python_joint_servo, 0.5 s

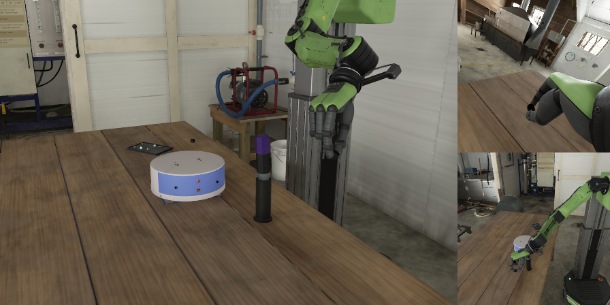R joints 22 49 60 -61 75, 502 -690 251, 20 -22 -96, 12 -96 24, 5, tips 16 32 124, 16 60 125, 7 45 66, -10 41 59. Torso joints 838. Base. Camera 1013 -1339 508, -75 59 -31, 62 79 -1
arm.servo_j([0.379, 0.852, 1.055, -1.062, 1.302])
arm.gripper.move(0.005)
arm.move_thumb(0.016, 0.032, 0.124)
arm.move_index(0.016, 0.060, 0.125)
arm.move_middle(0.007, 0.045, 0.066)
arm.move_ring(-0.010, 0.041, 0.059)
torso.move(0.838)
base.move(0.000, 0.000, 0.000)

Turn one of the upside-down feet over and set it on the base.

arm.servo_j([0.331, 0.888, 1.053, -1.063, 1.358])
arm.gripper.move(0.000)
arm.move_thumb(0.016, 0.037, 0.122)
arm.move_index(0.016, 0.057, 0.124)
arm.move_middle(0.006, 0.045, 0.066)
base.move(0.000, 0.000, -0.057)
